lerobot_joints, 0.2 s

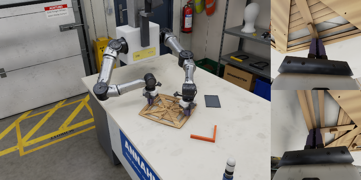R joints 51 41 -66 120 -117 101 132, 416 -161 28, 0 0 -100, 88 48 0, 5. L joints 79 -8 -94 34 86 -80 -140, 656 -41 28, 0 1 -100, 4 100 1, 5. Torso joints 234. Base. Camera 1524 -851 896, -77 40 -51, 49 87 -6
{"right_j1.pos": 51.0, "right_j2.pos": 40.6, "right_j3.pos": -65.6, "right_j4.pos": 120.4, "right_j5.pos": -116.7, "right_j6.pos": 101.3, "right_j7.pos": 132.4, "right_grip.pos": 5, "left_j1.pos": 79.2, "left_j2.pos": -8.1, "left_j3.pos": -94.1, "left_j4.pos": 33.7, "left_j5.pos": 85.9, "left_j6.pos": -80.0, "left_j7.pos": -140.0, "left_grip.pos": 5, "t1.pos": 233.6, "forward.pos": 0.0, "left.pos": 0.0, "turn_left.pos": 0.0}

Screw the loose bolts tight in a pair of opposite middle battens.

{"right_j1.pos": 51.1, "right_j2.pos": 40.6, "right_j3.pos": -65.6, "right_j4.pos": 120.4, "right_j5.pos": -116.5, "right_j6.pos": 101.4, "right_j7.pos": 132.2, "right_grip.pos": 18, "left_j1.pos": 79.3, "left_j2.pos": -8.1, "left_j3.pos": -94.0, "left_j4.pos": 33.7, "left_j5.pos": 85.9, "left_j6.pos": -80.1, "left_j7.pos": -139.7, "left_grip.pos": 18, "t1.pos": 233.6, "forward.pos": 0.0, "left.pos": 0.0, "turn_left.pos": 0.0}
